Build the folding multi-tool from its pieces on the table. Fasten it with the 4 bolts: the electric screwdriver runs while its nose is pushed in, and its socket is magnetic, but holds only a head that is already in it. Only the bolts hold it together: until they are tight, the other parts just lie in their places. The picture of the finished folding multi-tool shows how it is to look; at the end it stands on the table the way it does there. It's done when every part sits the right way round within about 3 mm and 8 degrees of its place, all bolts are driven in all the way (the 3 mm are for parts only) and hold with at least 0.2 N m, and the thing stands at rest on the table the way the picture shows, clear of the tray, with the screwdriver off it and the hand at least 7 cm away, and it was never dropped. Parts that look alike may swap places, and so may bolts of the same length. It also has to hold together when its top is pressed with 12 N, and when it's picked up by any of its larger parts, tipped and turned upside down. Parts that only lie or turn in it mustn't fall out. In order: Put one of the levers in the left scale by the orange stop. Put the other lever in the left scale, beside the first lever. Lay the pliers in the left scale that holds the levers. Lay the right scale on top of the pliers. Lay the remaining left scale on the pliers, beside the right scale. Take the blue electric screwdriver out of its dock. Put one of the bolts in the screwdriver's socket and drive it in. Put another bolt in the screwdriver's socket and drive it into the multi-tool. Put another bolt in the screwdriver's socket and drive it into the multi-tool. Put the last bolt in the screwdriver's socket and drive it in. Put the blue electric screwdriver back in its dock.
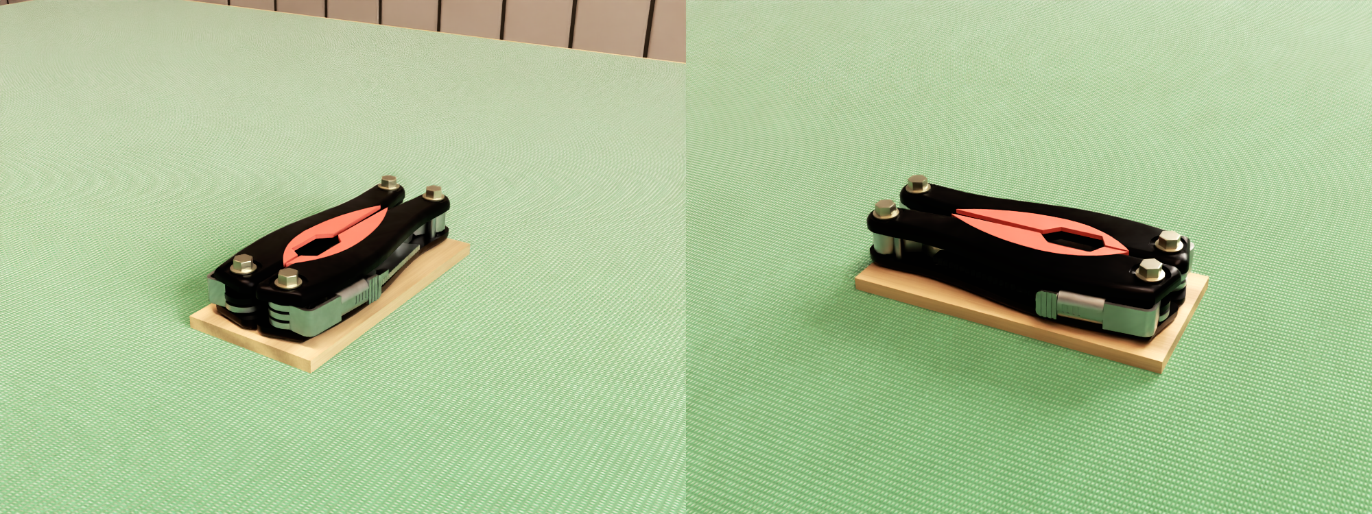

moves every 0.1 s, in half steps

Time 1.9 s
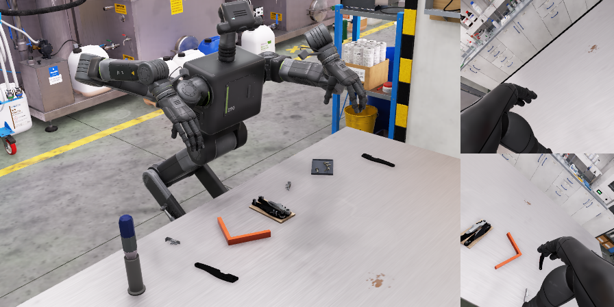C526 R458678627500600502571501430096t515488623i521606624m504606625r487607622l472604602e380640691 L579669660500600500429500570096t515512623i521394624m504394625r487393622l472396602e586671733

R501498502 L499498503
hold
hold
hold
R500496504 L502498504
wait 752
B500496500
B500485500
B500471500
R493502495 B500460500
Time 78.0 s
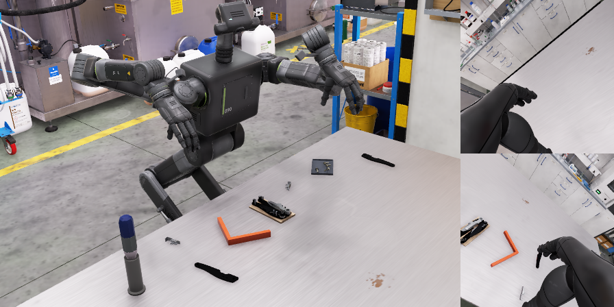C526 R454677623500600501571501430096t515488623i521606624m504606625r487607622l472604602e376640687 L575669655500600500429500570096t515512623i521394624m504394625r487393622l472396602e582671729

B500455500
B500459500
B500470500
B500486500
hold
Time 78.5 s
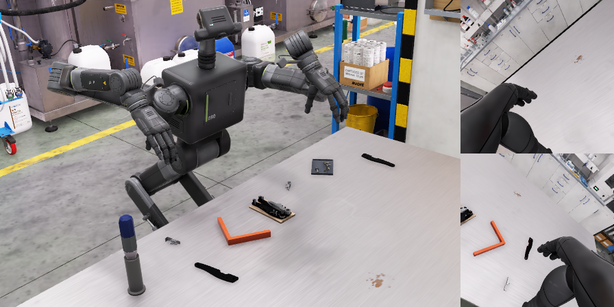C526 R441678610501600502571501430096t515488623i521606624m504606625r487607622l472604602e364639675 L563669643500600500429500570096t515512623i521394624m504394625r487393622l472396602e570671717

hold
hold
hold
hold
hold
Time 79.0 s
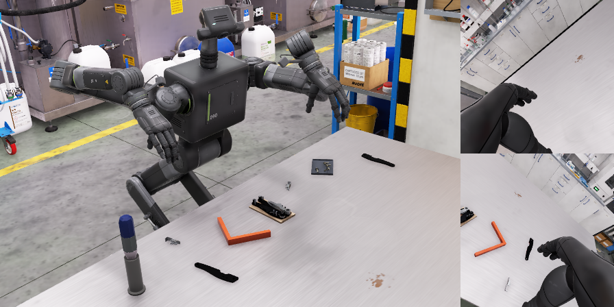C526 R442678611500600502571501430096t515488623i521606624m504606625r487607622l472604602e364640675 L563669643500600500429500570096t515512623i521394624m504394625r487393622l472396602e570671717

hold
hold
hold
hold
hold
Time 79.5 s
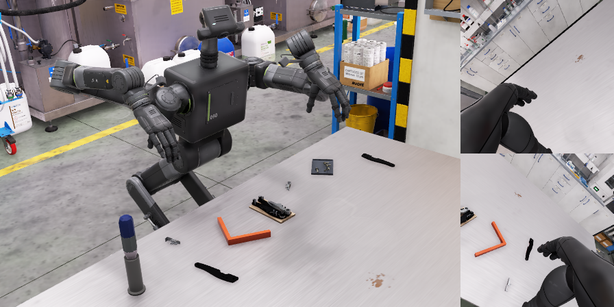C526 R442678611500600502571501430096t515488623i521606624m504606625r487607622l472604602e364640675 L564669644500600500429500570096t515512623i521394624m504394625r487393622l472396602e570671717

hold
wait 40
Li499500500m500505500r500501500
Li497500500m500529496r500518501l500505503
Li495500500m501554477r501547490l503533506
Li495500500m502554460r502563461l507560489
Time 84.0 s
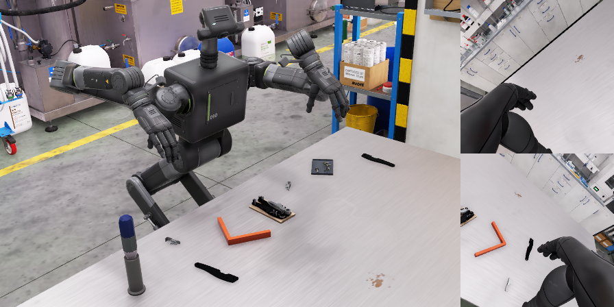C526 R442678611500600502571501430096t515488623i521606624m504606625r487607622l472604602e364640675 L564669644500600500429500570088t515512623i518395624m504423620r488413622l472405607e570671717

Lm502533455r502546449l507559460
Lm501511470r501520456l502532454
Ll501506468
Lr501500493l501499491
Ll501500498
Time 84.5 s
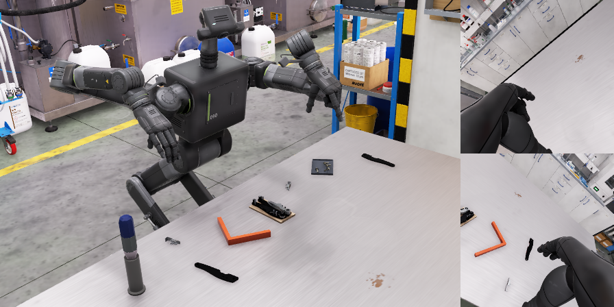C526 R442678611500600502571501430096t515488623i521606624m504606625r487607622l472604602e364640675 L564669644500600500429500570072t515512623i515395624m506456575r490460567l479461562e570671717

Lm500500499r500500499l501500498
Lr500500499
L498502505t500495502i500510502
L494512510499496498500t500490502i500516502l500500499e508502507
L490528516499492498500t500489501i500516501e517504516
L485548525498486496500t500488500i500512500e526508525
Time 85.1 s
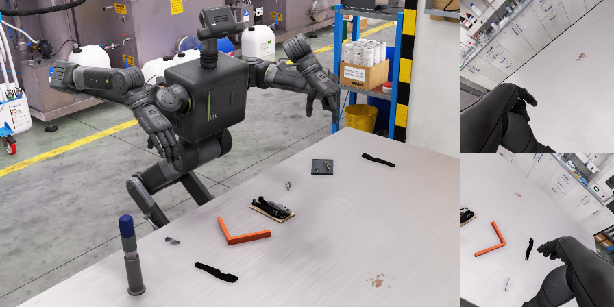C526 R442678611500600502571501430096t515488623i521606624m504606625r487607622l472604602e364640675 L562673645501600499426501567053t515502625i515411626m506456574r490460566l479461560e572672719

L478564533498482496500t500490500i500511500e527510529
L472576538498478496500t500489500i500512500e525506530
L469582542498476496500t500488500i500512500e522500527
L469586542498474496500t500490500i500512500e518496523
L470588543497474495500t500490500i500512500e515492517
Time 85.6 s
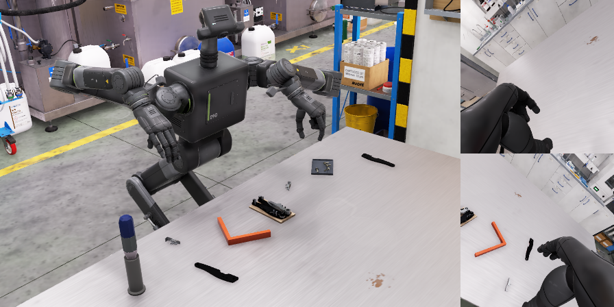C526 R442678611500600502571501430096t515488623i521606624m504606625r487607622l472604602e364639675 L555694655506600498414506551029t515486625i515428626m506456574r490460566l479461560e578673726

L471586545497474495500t500491500i500512500e507488510
L468588544498474496500t500491500i500506500e501490502
L466588541498474496500t500489500i500505500e491490491
L465590539498474496500t500494500e484494481
L464588540497474495500t500492498i501511497m500500499r500500499l500500499e478496473
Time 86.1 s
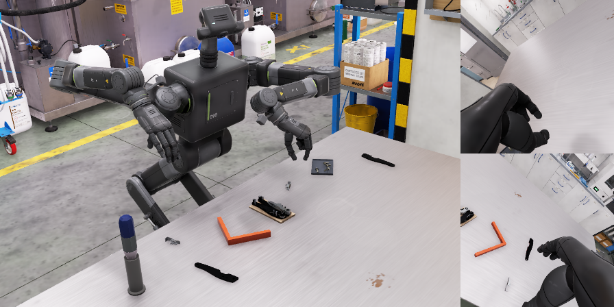C526 R442678611500600502571501430096t515488623i521606624m504606625r487607622l472604602e364639675 L547717665511599497405511530011t515473625i516438626m506456574r490460566l479461560e578671726

L465586539497474495500t501482494i503520492m500500497r500500497l501500497e475502467
L471584536497476495500t502476491i504524489e473512466
L475580532498478496500t502483494i503514493m500500497r500500497e474520468
L480568527499482498500t501491497i501507497m500500497r500500497l501500497e477524475
L486550518499488498500t501493498i499504498m500500497r500500497e482518482
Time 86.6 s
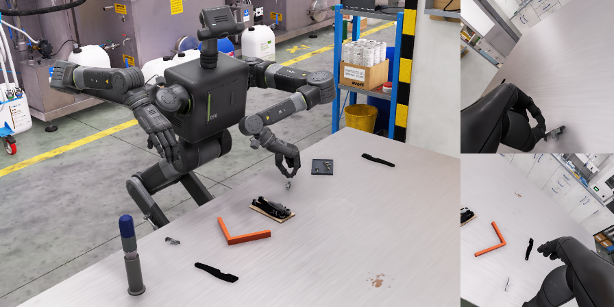C526 R442678611500600501571501430096t515488623i521606624m504606625r487607622l472604602e364640675 L540737673515599498402515512000t516462621i519452621m506456569r490460562l479461556e572675719

L492530511499494498500t499507503i497486505m500500504r500500502l500500503e488506488
L496516506i497487504r500501503l499499504
hold
Lr500500502l500500502
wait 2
Lr500499501
hold
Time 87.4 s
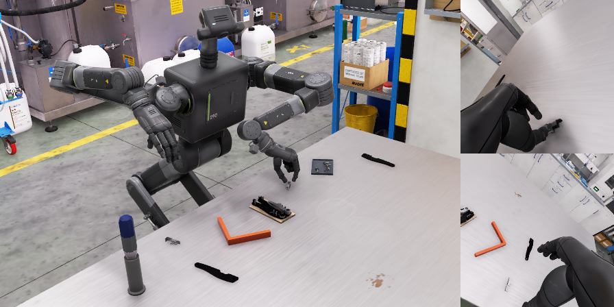C526 R442678611500600502571501430096t515488623i521606624m504606625r487607622l472604602e364640675 L539740674516599498402516510006t515469624i515439625m506456574r491460566l479461560e570676717

hold
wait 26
L502500504e496492497
L503504505e496486497
L503508505e496484495
L503512505e496488495
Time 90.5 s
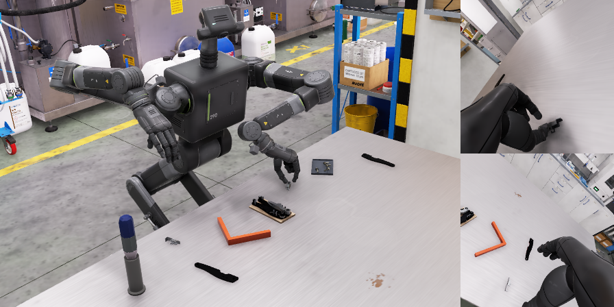C526 R442678611500600502571501430096t515488623i521606624m504606625r487607622l472604602e364639675 L540741675516599498402516511006t515469624i515439625m506456574r491460566l479461560e570674717

L502512504
L501510502
L499508503
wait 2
Lt500498500i500501500
Lt500495500i500504500
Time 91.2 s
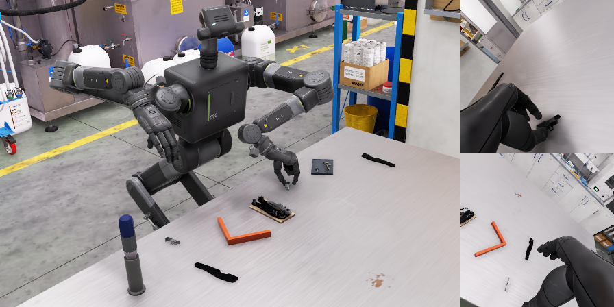C526 R442678611500600502571501430096t515488623i521606624m504606625r487607622l472604602e364640675 L540743675516599498402516511006t515468624i516439625m506456574r491460566l479461560e569674716

hold
Lt500495500i500504500
Lt500496500i500504500
Lt500496500i500504500
Lt500496500i500504500
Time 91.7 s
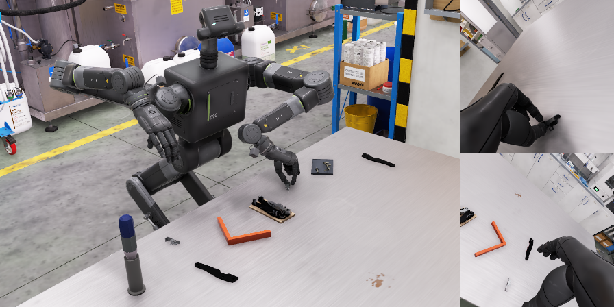C526 R442678611500600502571501430096t515488623i521606624m504606625r487607622l472604602e364640675 L540743675516599498402516511000t515462624i516445625m506456574r491460566l479461560e569674716

Lt500496500i500504500
Lt500498499i500503499
Lt501494497i501507497m500500498r500500498l500500498
Lt501489495i502512494m500500497r500500497
Lt502486495m500500497l501500497
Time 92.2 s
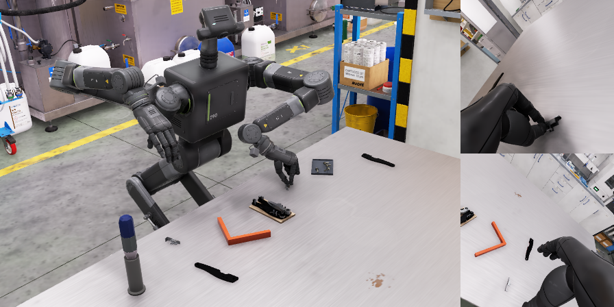C526 R442678611500600502571501430096t515488623i521606624m504606625r487607622l472604602e364640675 L540743675516599498402516511000t515461624i517449625m506456572r491460564l479461559e569674716

Lt502483495i502512495m500500497r499500497l501499497
Lm500500497r499500497
Lt502487496m500500497l500500498
Li503515495m500500497r500500497l500500498
Lm500500497l500500498
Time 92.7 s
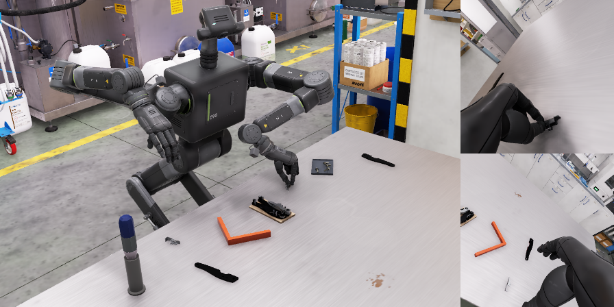C526 R442678611500600502571501430096t515488623i521606624m504606625r487607622l472604602e364640675 L540743675516599498402516511000t514458624i516447626m506456568r490460561l479460555e569674716

Li503515494m500500497r500499497l500499498
Lm500500497l500499498
Lt503487495m500500497r500499498l500499498
Lm500499498r500499498l500499498
Lt504487495
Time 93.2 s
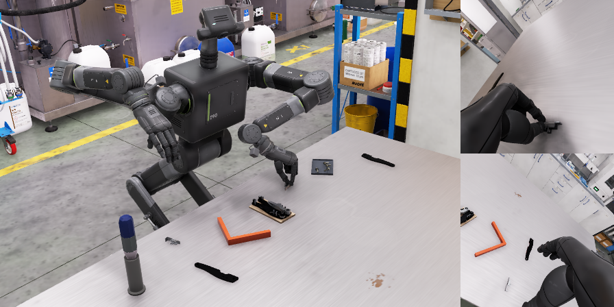C526 R442678611500600502571501430096t515488623i521606624m504606625r487607622l472604602e364640675 L540743675516599498402516511000t514458624i520449626m506456563r490459557l478459552e569674716

Lr500499499l500499499
Lt505487495r500498499
hold
hold
hold
Lt505487495
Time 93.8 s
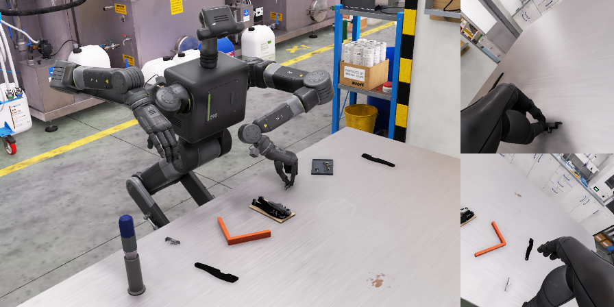C526 R442678611500600502571501430096t515488623i521606624m504606625r487607622l472604602e364640675 L540743675516599498402516511000t515458624i520448626m506455563r490457556l478458551e569674716

hold
hold
Lt506487495
hold
hold
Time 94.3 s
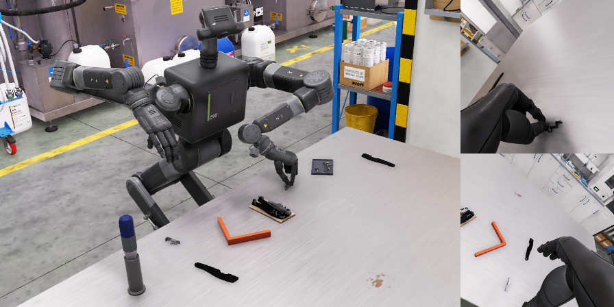C526 R442678611500600502571501430096t515488623i521606624m504606625r487607622l472604602e364640675 L540743675516599498402516511000t516459624i520448626m506455563r490457556l478458551e569674716

hold
hold
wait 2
Lt506486495
hold
hold
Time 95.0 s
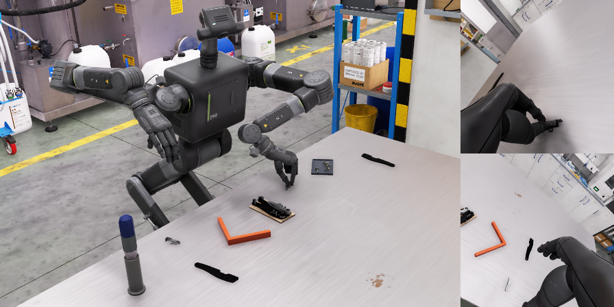C526 R442678611500600502571501430096t515488623i521606624m504606625r487607622l472604602e364640675 L540743675516599498402516511000t516459624i520448626m506455563r490457556l478458551e569674716

hold
hold
hold
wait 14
L501494502e496486497
L503486501e494474496
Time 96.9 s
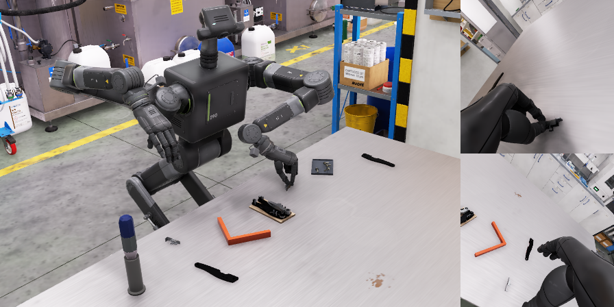C526 R442678611500600502571501430096t515488623i521606624m504606625r487607622l472604602e364640675 L540743675516599498402516510000t517459624i520448626m506455563r490457556l478458551e569673716

L501476497500502500500e492458497
L500470496501508502500
L497464488500516500500
L496462482500524500500e501464506
L494464474500530500500
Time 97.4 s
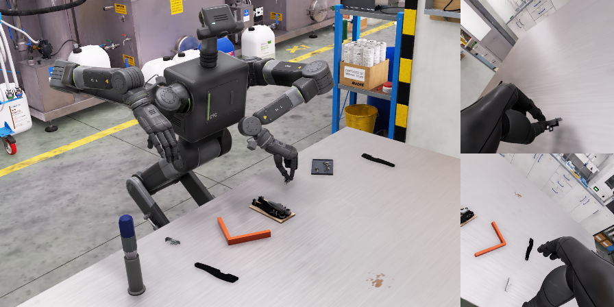C526 R442678611500600502571501430096t515488623i521606624m504606625r487607622l472604602e364639675 L539736672516599497403516520000t517459624i520448626m506455563r490457556l478458551e569664717

L493470468498536501500
L492474464498538501500
L492476464498540501500
L492478464500540500500
L491480462500538500500
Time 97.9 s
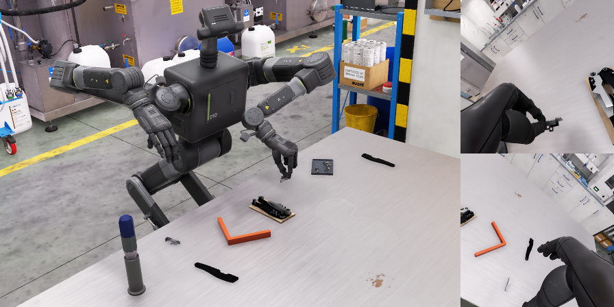C526 R442678611500600502571501430096t515488623i521606624m504606625r487607622l472604602e364639675 L537730663513599492415516551000t517459624i520448626m506455563r490457556l478458551e570658720

L491482458498538501500
L491486458498538501500
L492490460498538501500i499515494
L491490462498540501500
L488492461498540501500i501514494
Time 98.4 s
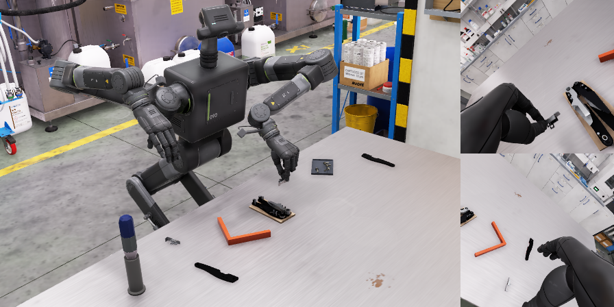C526 R442678611500600502571501430096t515488623i521606624m504606625r487607622l472604602e364639675 L534727652510599488437516576000t518459624i516448626m506455563r490457556l478458551e573656723

L489492459500538500500t502487496i502513495
L490494456500538500500t499487496
L493494457499538503500i502513495
L491496458499540503500e504504505
L491498458498540501500i503514494
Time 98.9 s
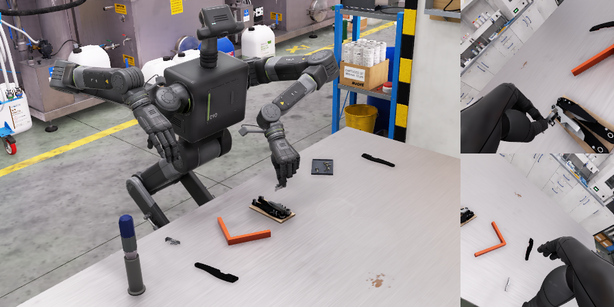C526 R442678611500600502571501430096t515488623i521606624m504606625r487607622l472604602e364639675 L531726640505599486466515593000t519458625i516447626m506455563r490457556l478458551e574657725

L491500458498540501500t499488495
L490504460501538502500
L490504460500538500500t498487495i501515494
L488508461498538501500
L490512460498540501500e487506482
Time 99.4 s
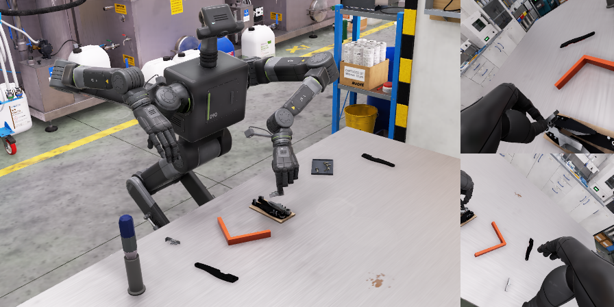C526 R442678611500600502571501430096t515488623i521606624m504606625r487607622l472604602e364639675 L528727629500599485499515599000t518458624i516447626m506455563r490457556l478458551e573659723

L492514460498538501500
L493518461498534501500
L492522466498530501500
L494524478498522501500
L497524488498516501500t499488495
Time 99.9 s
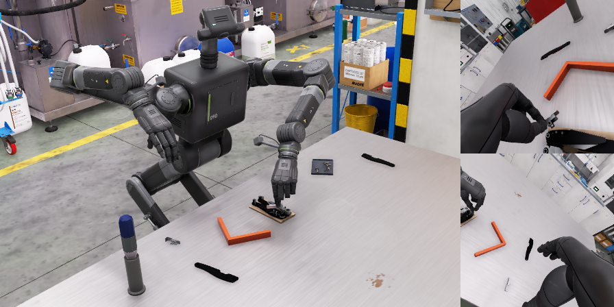C526 R442678611500600502571501429096t515488623i521606624m504606625r487607622l472604602e364640675 L525732620495599485527516595000t518458624i516447626m506455563r490457556l478458551e570664717

L498518496
L498514501
L499504503
Lt499487496
Lt498487496
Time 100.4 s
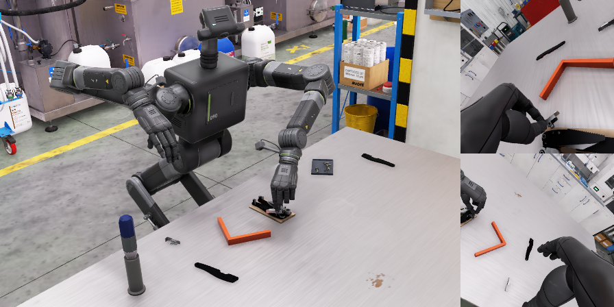C526 R442678611500600502571501430096t515488623i521606624m504606625r487607622l472604602e364640675 L525736619494599485530516594000t517459624i516448626m506455563r490457556l478458551e569668717

hold
hold
hold
Lt501488495
hold
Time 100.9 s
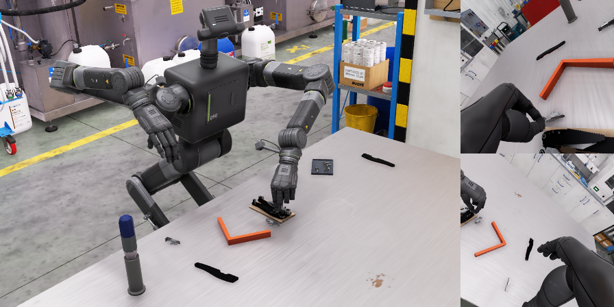C526 R442678611500600502571501430096t515488623i521606624m504606625r487607622l472604602e364640675 L525736619494599485530516594000t514457624i517450625m506455563r490457556l478458551e569668717

hold
Li502511496
hold
hold
Li502512495
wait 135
Rm500499500
Ri498500500m500485500r500492501l500499501
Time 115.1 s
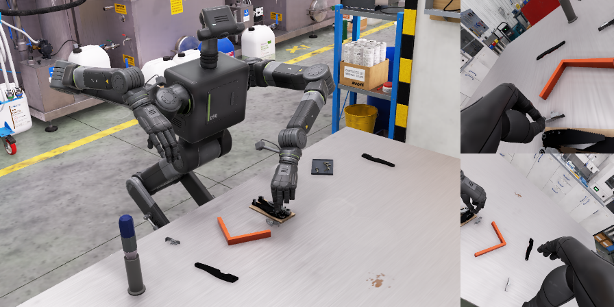C526 R442678611500600502571501430096t515488623i521606624m504606625r487607622l472604602e364640675 L525736619494599485530516594000t515457624i517451625m506455563r490457556l478458551e569668717

Ri496500500m500453485r500462496l502480507
Ri495500500m501444465r502437471l505448498
Rm502457453r502445450l507437472
Ri498500500m502481463r502471451l505457452
Rr501494471l503484462
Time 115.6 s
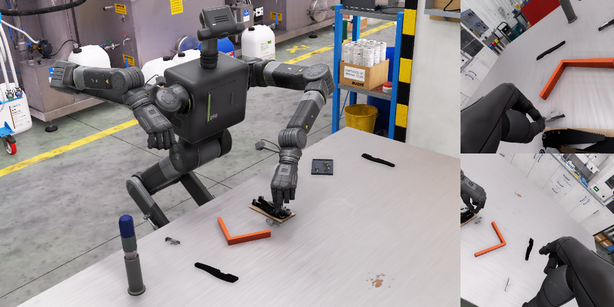C526 R442678611500600502571501430071t515488623i516604624m506544578r489540572l479538571e364640675 L525736619494599485530516594000t515457624i517451625m506455563r490457556l478458551e569668717

Rl500501482
Rr501501497l500501495
Rm500500499l500501497
Rr500501499
Rl501500499
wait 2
Rt500503501i500498501 Lt502485494i503515494r500500501
Rt500508501i499492501 L505492506t503474487i505525486m500500501r500501501l501501501e498486501
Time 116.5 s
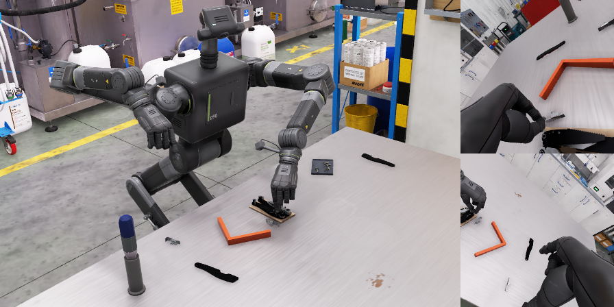C526 R442678611500600502571501430071t515488623i516605624m506544574r490541566l479539560e364640675 L525736619494599485530516594000t515457624i517450625m506455563r490457556l478458551e569668717

R501498502t500511501i499489501 L511484514502496499500t505467482i507533480
R500506496t500511501i500488501 L526474527502490499500t503481493i503518492
R501518488500498500500t500510498i500487492 L540468541502486499500t509469483i506529481
R501540475500496500500t500511492i500487487 L555460549503480501500t506509504i497487505m500501501r500500501
R504558462500494500500t500512485i501488483 L564456556503476501500t506509504m500502504r500501504l501501503
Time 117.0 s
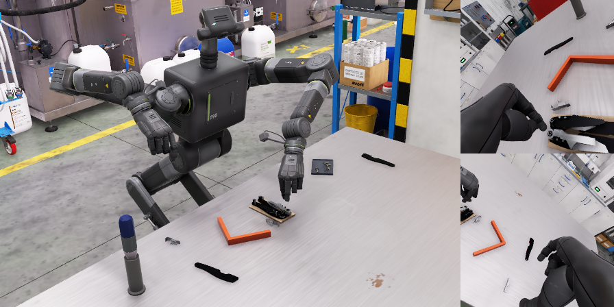C526 R443682608500600502572501431043t515506623i515583619m506544574r490541566l479539560e365641672 L533730627496599486521515597000t509447620i519462620m506455564r490458557l478459552e574660724

R509576454500492500500t500510484i500497492 L571456559504474500500m500502507r500502506l501501505
R517588452498492501500t500504491i501498494 L572460563505474502500t511473485i505523485m500501503r500501502l500500502e534460566
R533592458498490501500t500502498i500499500l500500499 L572464567505474502500i505523485m500499499r499499498l500499499
R548590466498490501500t500505500i501494498m500500498r500500498l500500498 L575468573505474502500m500500497r500500497l500500498
R563584474497492499500t500511498i501490497m500500497r500500497l500500497 L579466573504474500500t506510505i497485506m500501500r500500499e526470576
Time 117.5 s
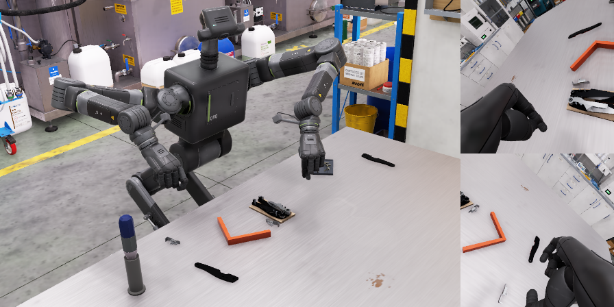C526 R449704597500600502577501436030t516515609i516577609m506544574r490541566l479539559e368649658 L551720642497599488498512599000t509445619i520465619m506455567r490458559l479459554e584651742

R573580485497492499500t501511497i502490496m500500497r500500497 L581470572504474500500m500502503r500501503l500501503
R580576495499492498500t500497498i499504500m500500502r500500502l500500501 L579472571504474500500m500502505r500500505l500501504
R580570501500492500500i499508502r500500502 L576474570505474502500m500501505r500500505l500501504e515482573
R586566508498492501500 L576480575507474501500m500500505r500500504l500500503
R590558512497490499500t500497500r500500501 L575480577504474500500
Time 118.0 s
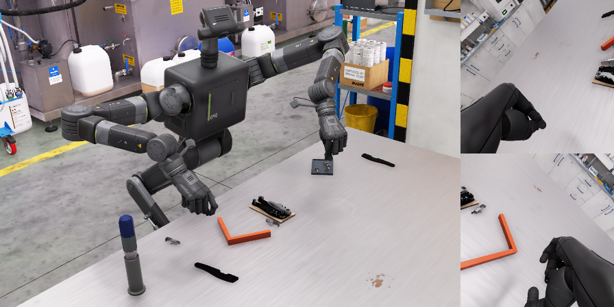C526 R468723595500600502582501442028t516517607i516577608m506544574r490540565l479539559e377667639 L571713660499600491475508597000t508450622i518459622m506457571r490459564l479461558e588646762

R595556517499490498500 L578490578504474500500t510476488i504520488m501500500r500500499l500500499e510500575
R596544520499492498500 L582486574504474500500m500500497r500500497l501500497
R597542527498492501500 L583488571504474500500t507508503i498490504m500500497
R598542533498490501500 L579490573505472502500m500501499r500500499l500500499e500504564
R596536538498490501500 L577494572505472502500t507509504m500501501r500500501l500500502
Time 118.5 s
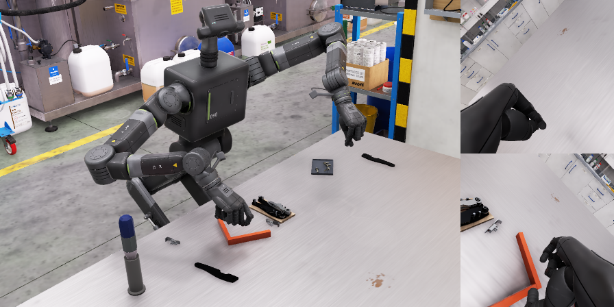C526 R493736600500600502586501449029t516516607i516577608m506544574r490540566l479539559e396698628 L592711679500600495453504588000t508450621i518459622m506456571r490459562l479461556e590647781

R592528544497490499500 L575498573504474500500m500501502r500500502
R591520547499492498500 L577506572504474500500m500500503r500500503l500500502e504534558
R589520546500492500500 L576512570504474500500l500500502
R577516541500494500500 L572514563504476500500m500500502
R558514532498494501500 L561512553504480500500
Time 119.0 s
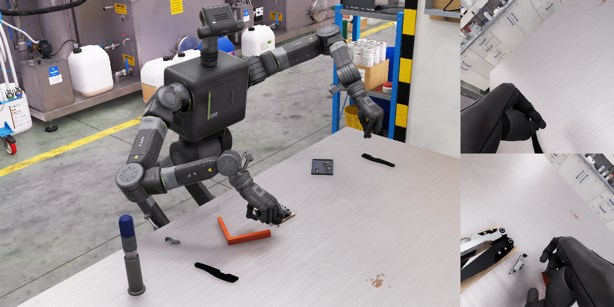C526 R515743611499600502590501456029t516516607i516577608m506544574r490540566l479539559e417712626 L611713697499600498434501575000t508451622i518458622m506456573r490459566l479461559e590653795

R532510520 L542508537504486498500
R514508511499498498500 L525506524502490499500
R504504503 L511502513
hold
hold
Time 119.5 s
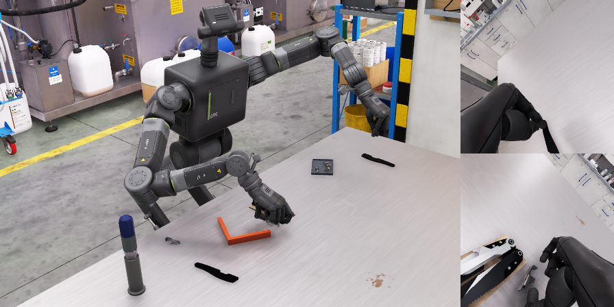C526 R520745613500600501590501457029t516516607i516577608m506544574r490540566l479539559e422714626 L618715703500600500429500570000t508451622i518458622m506456574r490459566l479461560e590656798

hold
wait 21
R498502501
R501506502
R501512502
R503518501
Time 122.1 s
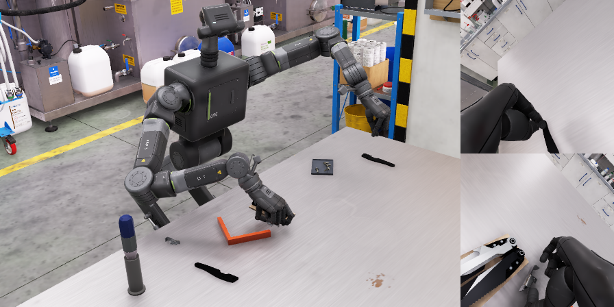C526 R520747613500600501590501457029t516516607i516577608m506544574r490540566l479539559e422715627 L618715702500600500429500570000t508451622i518458622m506456574r490459566l479461560e590655798

R500518500
R501514502
hold
hold
Rt501501500i500498500 L500498500
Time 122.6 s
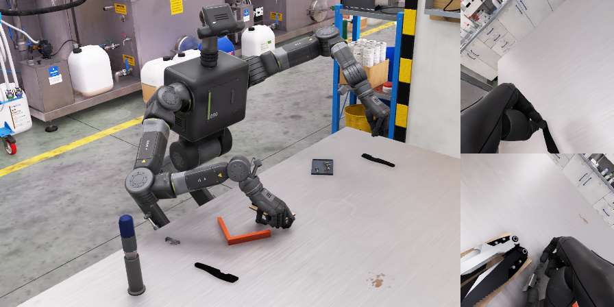C526 R521749613500600501590500457029t516516607i516577608m506544574r490540566l479539559e422716627 L618715702500600500429500570000t508451622i518458622m506456574r490459566l479461560e590655798

Rt501505500i500495500
hold
Rt501505500i501495500
Ri500495501
Rt500502500
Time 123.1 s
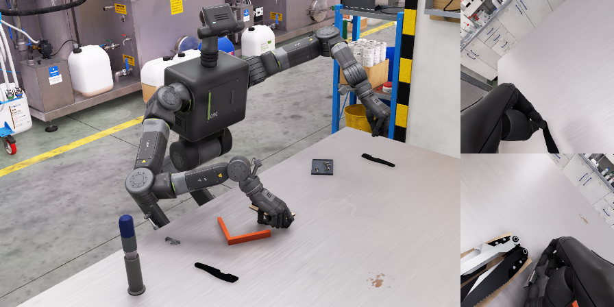C526 R521749613500600501590500457021t517522607i517571608m506544574r490540566l479539559e422716627 L618715702500600500429500570000t508451622i518458622m506456574r490459566l479461560e590655798

Rt500499500i500500501
Rt499500499i500498499m500500499r500500499
R496502502t500502499i501497499m500500497r500500497l500500497
Rt500502499i501497499l501500497
Rt501503499i501496499m500500497r500500497
